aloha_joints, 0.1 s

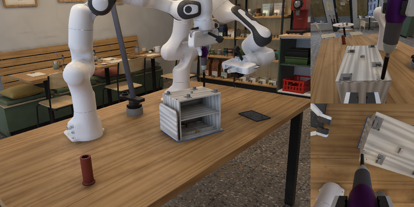R joints 44 9 11 101 -2 70 55, 417 134 1134, 0 0 -100, 1 -100 0, 36. L joints 26 16 -33 126 68 106 33, 506 210 1038, -34 -93 -16, -94 34 0, 10. Camera 1325 -1063 1343, -70 65 -30, 69 72 -6
[0.445, 0.283, -0.584, 2.193, 1.193, 1.846, 0.585, 0.12, 0.760, 0.158, 0.200, 1.760, -0.038, 1.221, 0.962, 0.46]

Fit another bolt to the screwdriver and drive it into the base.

[0.446, 0.282, -0.584, 2.193, 1.193, 1.845, 0.586, 0.12, 0.762, 0.163, 0.201, 1.745, -0.041, 1.233, 0.966, 0.33]
